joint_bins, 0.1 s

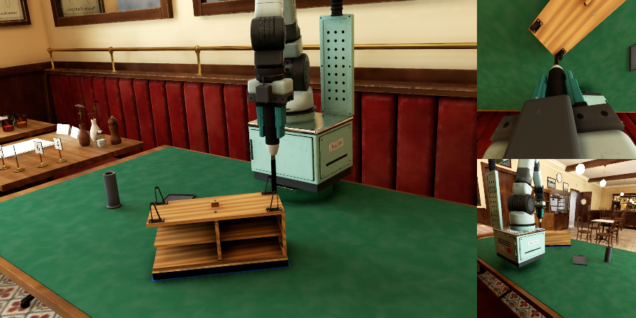R joints -24 14 7 122 -4 44 20, 327 156 295, 1 -2 -100, 24 -97 2, 33. Camera 1178 846 573, -69 -66 -30, -67 74 -8

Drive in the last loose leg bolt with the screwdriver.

128 128 128 128 128 128 128 1
